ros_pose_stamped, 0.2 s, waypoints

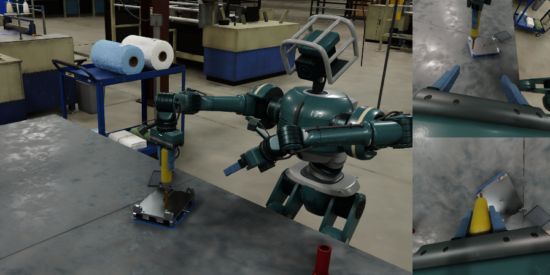R 572 -211 237, 0 0 -100, 1 -100 0, 34. L 514 48 296, 1 -78 -63, -100 -2 0, 90. Base. Camera 1440 791 816, -68 -65 -34, -70 72 3
right_pose: {position: {x: 0.5716, y: -0.2107, z: 0.2371}, orientation: {x: 1.000, y: 0.005, z: -0.001, w: 0.000}}
right_gripper: {position: 0.0342}
left_pose: {position: {x: 0.5136, y: 0.0480, z: 0.2963}, orientation: {x: 0.644, y: -0.633, z: 0.307, w: 0.301}}
left_gripper: {position: 0.0900}
base: {forward: 0.0000, left: 0.0000, turn_left: 0.000}

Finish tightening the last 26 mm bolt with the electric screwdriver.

right_pose: {position: {x: 0.5730, y: -0.2092, z: 0.2321}, orientation: {x: 1.000, y: 0.005, z: -0.001, w: 0.000}}
right_gripper: {position: 0.0001}
left_pose: {position: {x: 0.5132, y: 0.0479, z: 0.2960}, orientation: {x: 0.645, y: -0.632, z: 0.306, w: 0.301}}
